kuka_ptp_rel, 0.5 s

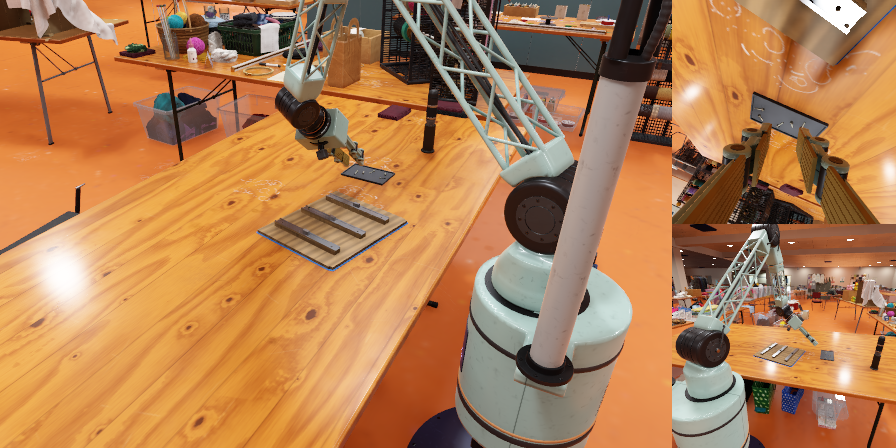R joints 14 39 121 -79 50 -45, 627 -403 94, -10 -74 -67, 97 9 -23, 36. Torso joints 5. Base. Camera -7 943 728, 39 -77 -50, -89 -46 1

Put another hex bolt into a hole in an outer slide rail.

PTP_REL {A1 6.68, A2 2.33, A3 9.35, A4 -36.71, A5 1.60, A6 30.30}
